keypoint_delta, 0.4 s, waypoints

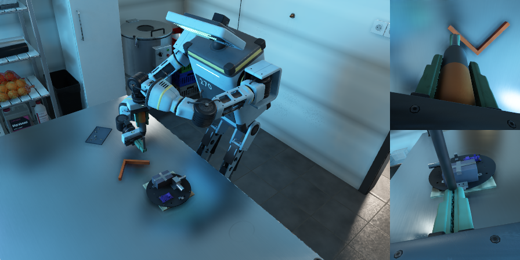R -202 1015 1182, 62 19 -76, -77 0 -63, 1. L -201 853 1178, 4 100 -3, -89 2 -46, 34. Base. Camera 1113, 3 60 80, 100 -5 0

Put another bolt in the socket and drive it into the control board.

R500500500511500509489500491 L500499500531500516471501485 B500500500
